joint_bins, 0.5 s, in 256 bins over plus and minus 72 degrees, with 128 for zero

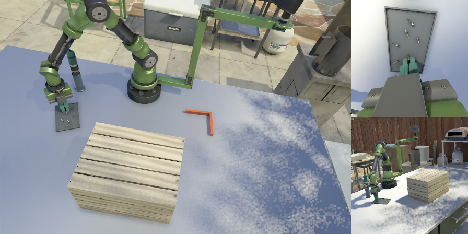R joints 45 31 -16 115 7 43 -125, 207 -315 16, 3 3 -100, 66 -75 0, 6. Camera 820 168 840, -64 1 -77, -13 98 12

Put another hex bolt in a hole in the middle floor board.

121 121 125 127 119 134 133 0
